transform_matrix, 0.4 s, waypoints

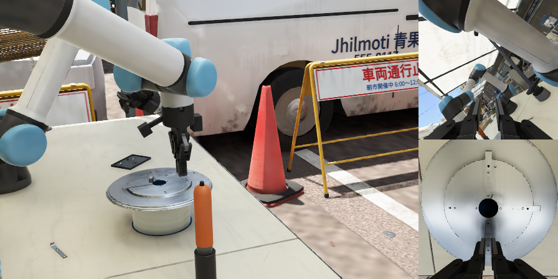R 496 -2 140, 0 -1 -100, 1 100 -1, 9. L 434 347 258, -59 -71 37, -68 20 -70, 24. Camera 213 -1107 557, 29 91 -30, 95 -32 -4
right matrix: -1.000 0.006 0.003 0.496 0.005 1.000 -0.008 -0.002 -0.003 -0.008 -1.000 0.140; gripper: 0.009
left matrix: -0.428 -0.682 -0.593 0.434 0.672 0.199 -0.714 0.347 0.604 -0.704 0.373 0.258; gripper: 0.024

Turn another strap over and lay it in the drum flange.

right matrix: -1.000 0.003 0.008 0.496 0.003 1.000 -0.007 -0.002 -0.008 -0.007 -1.000 0.134; gripper: 0.007
left matrix: -0.431 -0.683 -0.590 0.434 0.671 0.195 -0.715 0.347 0.603 -0.704 0.374 0.258
